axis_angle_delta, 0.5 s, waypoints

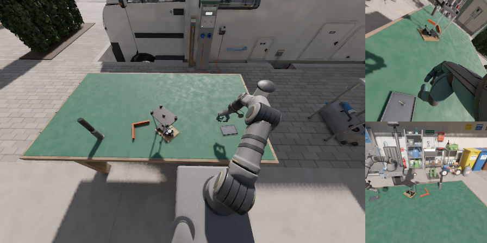R 509 -110 94, -19 -12 -97, 24 96 -17, 2, tips 14 29 90, 15 50 92, 5 37 62. Base. Head 1 55. Camera 12 159 799, 57 1 -82, 2 -100 0

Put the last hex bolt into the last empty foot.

position: 0.6 -4.6 1.0; rotation: 0.64 -0.74 -0.18 16.7; gripper: 0.1; thumb: 0.0 0.0 0.0; index: 0.0 0.0 0.0; middle: 0.0 0.0 -0.1
